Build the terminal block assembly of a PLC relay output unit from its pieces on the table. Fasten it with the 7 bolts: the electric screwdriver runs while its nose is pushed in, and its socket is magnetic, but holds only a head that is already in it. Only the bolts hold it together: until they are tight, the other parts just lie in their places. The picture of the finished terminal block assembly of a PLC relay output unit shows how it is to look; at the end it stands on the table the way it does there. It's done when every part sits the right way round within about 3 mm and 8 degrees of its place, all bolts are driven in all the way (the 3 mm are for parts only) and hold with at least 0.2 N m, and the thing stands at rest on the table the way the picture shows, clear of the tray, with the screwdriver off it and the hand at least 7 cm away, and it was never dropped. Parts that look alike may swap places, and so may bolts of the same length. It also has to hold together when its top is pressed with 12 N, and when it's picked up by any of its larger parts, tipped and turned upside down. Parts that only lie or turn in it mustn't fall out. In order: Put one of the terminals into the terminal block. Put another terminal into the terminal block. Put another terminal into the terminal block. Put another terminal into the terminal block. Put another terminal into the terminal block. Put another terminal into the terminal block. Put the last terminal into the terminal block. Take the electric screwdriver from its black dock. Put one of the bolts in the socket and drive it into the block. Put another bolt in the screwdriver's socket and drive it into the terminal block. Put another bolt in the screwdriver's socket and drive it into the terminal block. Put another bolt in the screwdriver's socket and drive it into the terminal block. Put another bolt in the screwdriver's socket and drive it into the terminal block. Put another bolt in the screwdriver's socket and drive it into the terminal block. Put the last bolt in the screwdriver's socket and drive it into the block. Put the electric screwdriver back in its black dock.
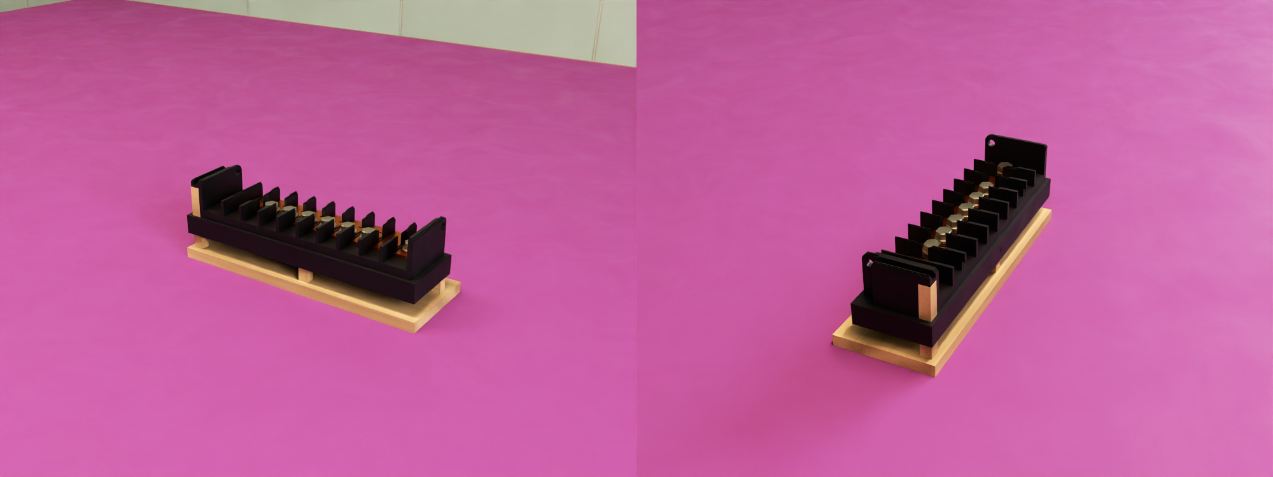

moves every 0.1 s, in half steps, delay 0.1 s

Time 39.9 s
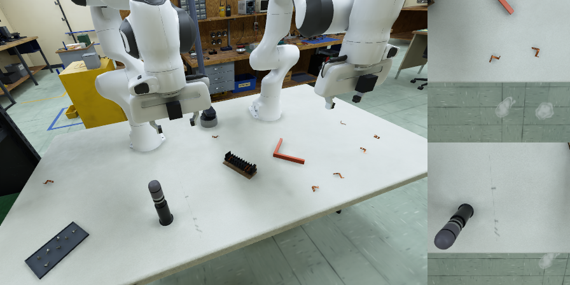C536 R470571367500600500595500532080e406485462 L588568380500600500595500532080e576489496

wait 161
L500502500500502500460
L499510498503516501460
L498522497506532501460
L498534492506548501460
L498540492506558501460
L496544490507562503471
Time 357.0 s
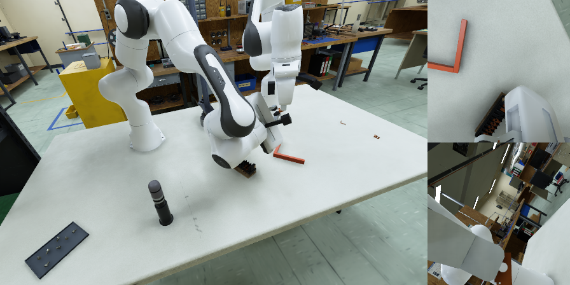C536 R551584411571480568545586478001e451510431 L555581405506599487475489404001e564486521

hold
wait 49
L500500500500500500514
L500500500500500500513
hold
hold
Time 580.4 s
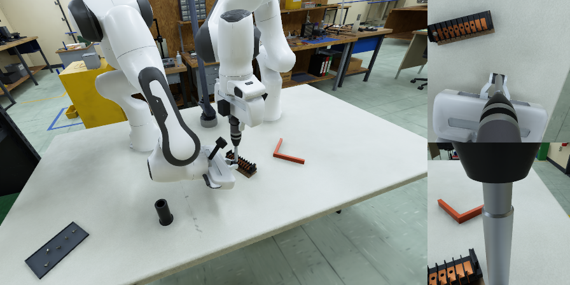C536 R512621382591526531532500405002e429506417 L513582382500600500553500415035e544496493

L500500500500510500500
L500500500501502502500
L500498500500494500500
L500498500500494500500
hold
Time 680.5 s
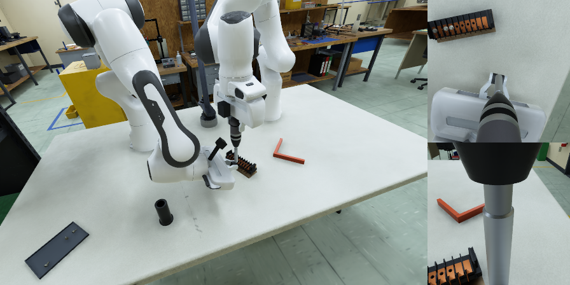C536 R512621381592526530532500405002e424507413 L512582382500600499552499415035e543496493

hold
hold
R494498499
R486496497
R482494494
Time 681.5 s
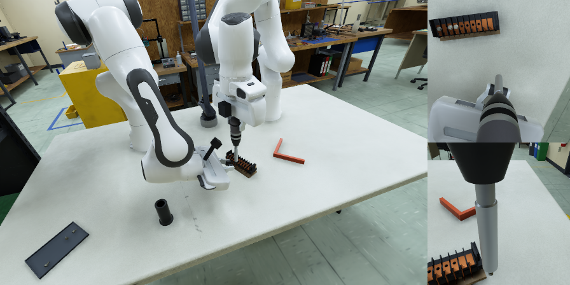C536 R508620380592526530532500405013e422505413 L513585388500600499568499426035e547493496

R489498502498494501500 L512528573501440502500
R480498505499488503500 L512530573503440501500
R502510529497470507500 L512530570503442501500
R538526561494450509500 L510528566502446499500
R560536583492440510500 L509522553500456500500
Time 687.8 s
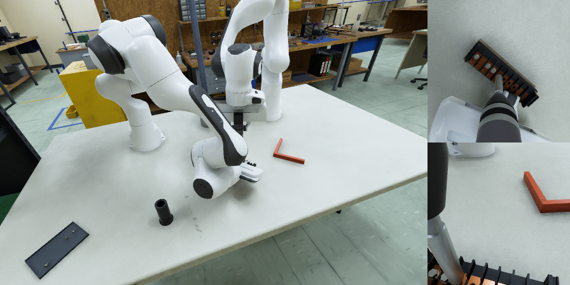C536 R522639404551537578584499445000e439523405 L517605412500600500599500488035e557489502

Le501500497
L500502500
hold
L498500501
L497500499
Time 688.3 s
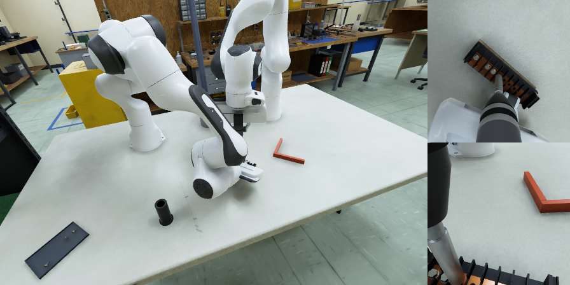C536 R523639404551537578584499445000e439523405 L517606412500600500599500488035e557489502

L499500498
hold
hold
L501500502
hold
hold
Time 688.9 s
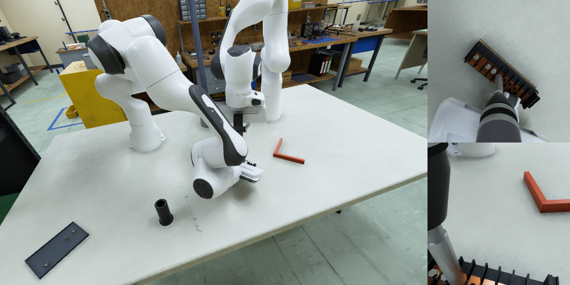C536 R523639404551537578584499445000e439523405 L517606412500600500599500488035e556489502

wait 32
L499498498
hold
hold
L500500500
L500504500
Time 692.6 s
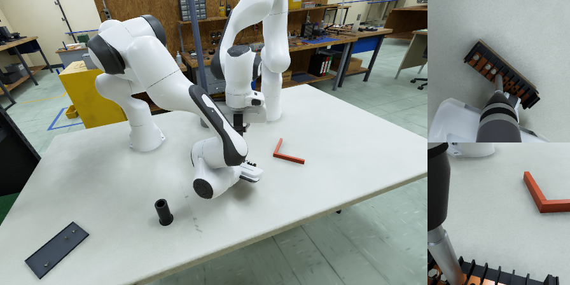C536 R523639404551537578584499445000e439523405 L517606412501600500599499488035e556489502

L500504500
L500506500
hold
L500508500
hold
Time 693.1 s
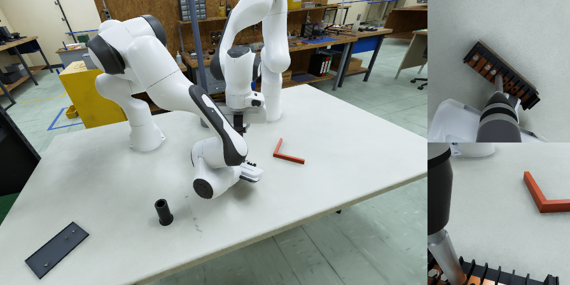C536 R523639404551537578584499445000e439523405 L517607412501600500599499488035e555490502

hold
hold
L500506500
hold
hold
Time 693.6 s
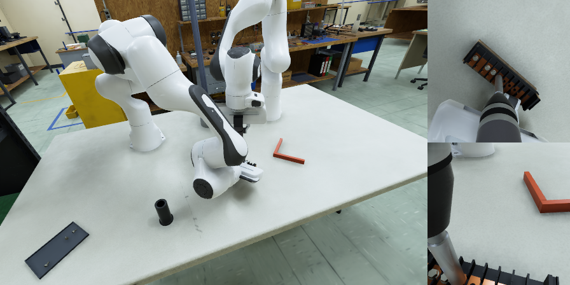C536 R523639404551537578584499445000e439523405 L517607411501600501599499488035e554490502

L501506502
hold
hold
L498506501
hold
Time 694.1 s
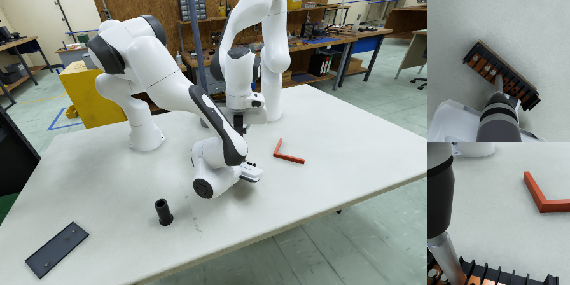C536 R523639404551537578584499445000e439523405 L517607412501600500599499488035e554490502

hold
L500506500
hold
hold
hold
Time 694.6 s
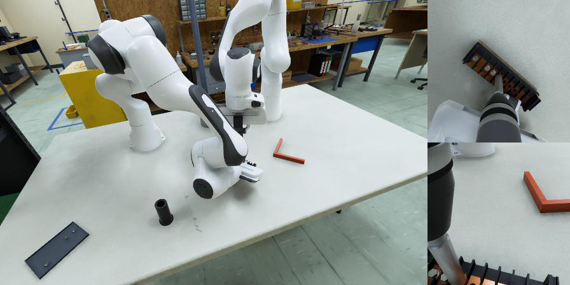C536 R523639404551537578584499445000e439523405 L517607412501600500599499488035e554490502

L501506502
hold
hold
L500506500
hold
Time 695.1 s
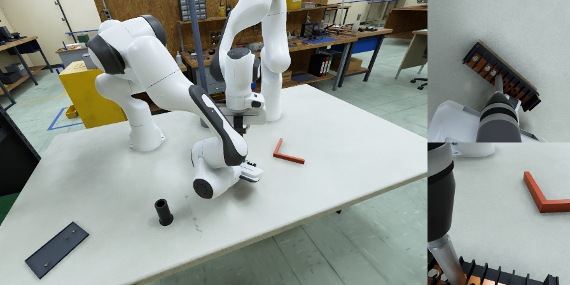C536 R523639404551537578584499445000e439523405 L517608412501600500599499488035e554490502

hold
hold
hold
hold
hold
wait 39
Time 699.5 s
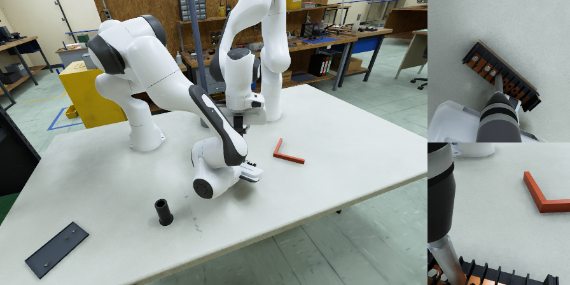C536 R523639404551537578584499445000e439523405 L517608412501600500599499488035e553490502

hold
hold
hold
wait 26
L500502500
L501494502
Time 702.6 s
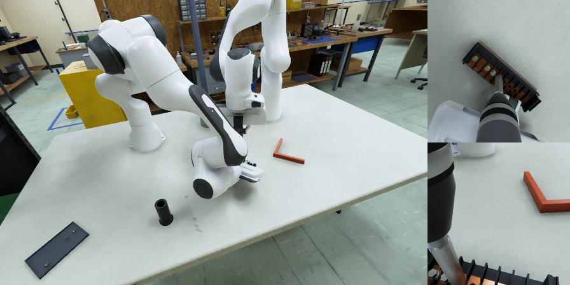C536 R523639404551537578584499445000e439523405 L517608412501600500599499488035e554490502

L501488502
L500486500
L499482498
L500482500
R500492500 L500482500
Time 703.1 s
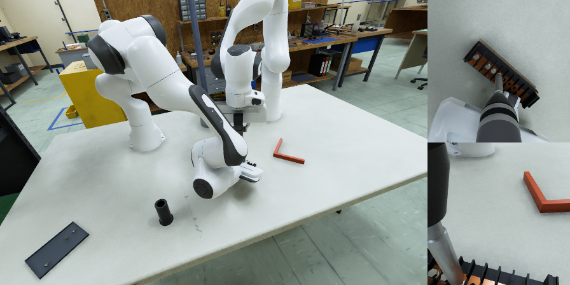C536 R523639404551537578584499445000e439523405 L517605412501600500599499488035e558489502

R500470500500500500514 L499484498
R490452495500500500510 L499486498
R472448485 L500484500
R449450470 L501482502
R431448460 L500480500
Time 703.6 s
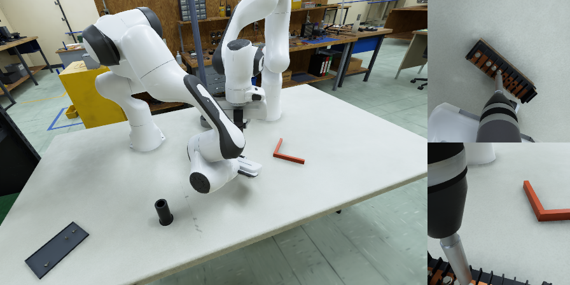C536 R519629402551537577584499445010e434514409 L517601412501600500599499488035e564488502

R420448453 L499480498
R416452451 L499476498
R414456452 L500476496
R411460451 L499474494500498500500
R409466451499498498500 L499474494
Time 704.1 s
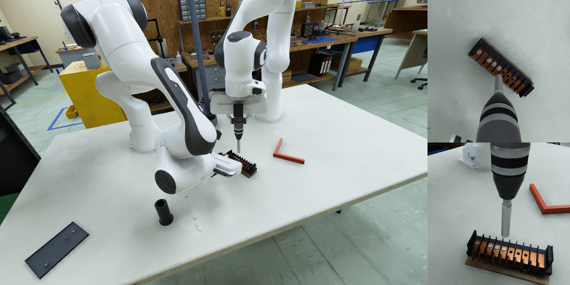C536 R497616390551537577583499445010e422506413 L517595411500600500599500488035e570487502

R407474449495496496500 L499474491500496500500e508498505
R406480447489490490500 L499474491
R405484446481486484500 L499476491500496500500
R405488446470482478500 L498474489
R405492446463476471500 L498476489500496500500
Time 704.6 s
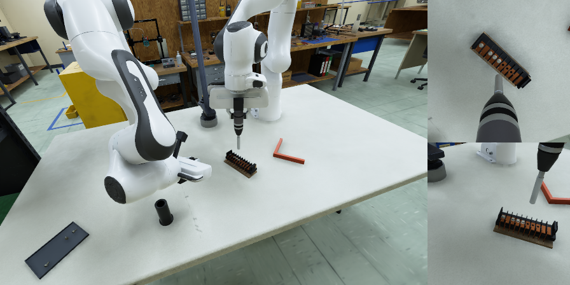C536 R470610375549543576587482454010e413503414 L517588409500600500600499492035e572487503

R410498450458470467500 L498476489500496500500
R418502454457466468500 L497476488500496500500
R427502458457464468500 L497474488500496500500
R431504460458464470500 L497474488500496500500
R436506464458464470500 L499476487500496500500
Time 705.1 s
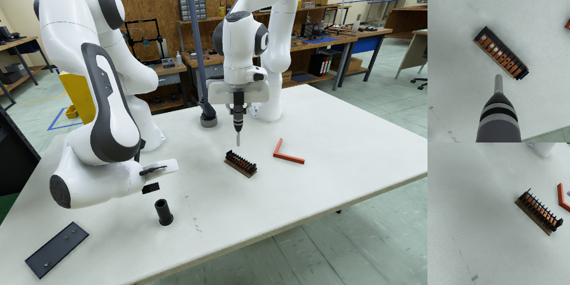C536 R450610364543556571584447491010e407501415 L516582406501600500600499495035e572487502

R439506465458462470500 L496476486500496500500
R439508465457460472500 L496476486500496500500
R440510467460458473500 L498476485500494500500
R441512466461458475500 L497478483498494501500
R441512466462456476500 L497478483498494501500
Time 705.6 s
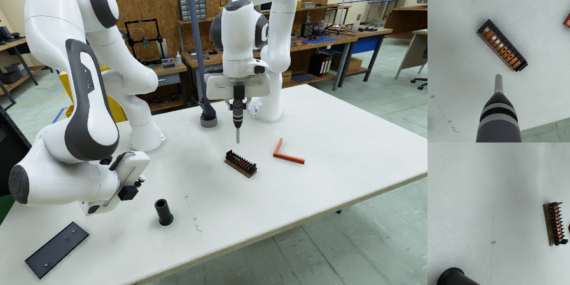C536 R434612355536570561560432543010e403500416 L516576402500600500600500500035e570487502

R442512467463454478500 L497478483500494500500
R442514467464454480500 L497478480500494500500
R441514468464452480500 L496480482500494500500
R442516467465450482500 L497480480499494498500
R442518467466448483500 L497482480499494498500
